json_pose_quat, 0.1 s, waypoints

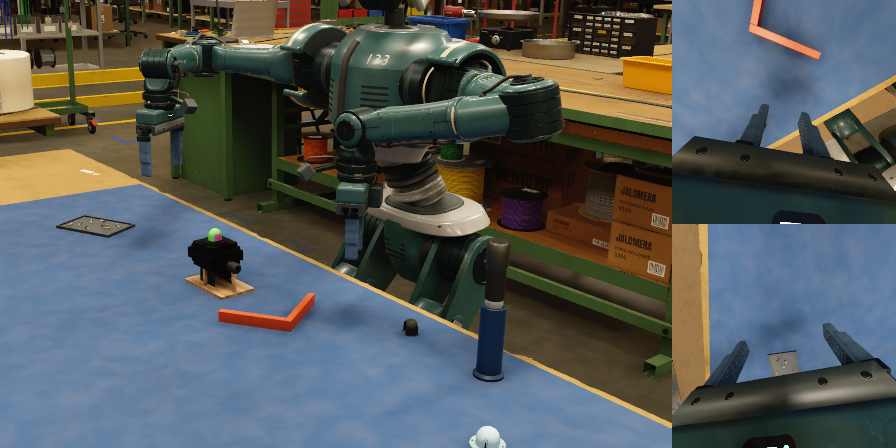R 375 -321 939, 0 0 -100, 87 49 0, 104. L 299 215 891, 0 0 -100, -76 -65 0, 42. Base. Camera 1232 1306 1377, -60 -74 -30, -78 63 2
{"right": {"position": [0.375, -0.321, 0.939], "rotation": [0.001, -0.506, -0.863, 0.001], "gripper": 0.104}, "left": {"position": [0.299, 0.215, 0.891], "rotation": [0.001, 0.909, -0.416, 0.000], "gripper": 0.042}, "base": [0.000, 0.000, 0.000]}

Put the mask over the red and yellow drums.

{"right": {"position": [0.374, -0.321, 0.940], "rotation": [0.005, -0.505, -0.863, 0.000]}, "left": {"position": [0.278, 0.284, 0.861], "rotation": [-0.001, 0.942, -0.336, 0.000]}, "base": [0.001, 0.001, 0.000]}
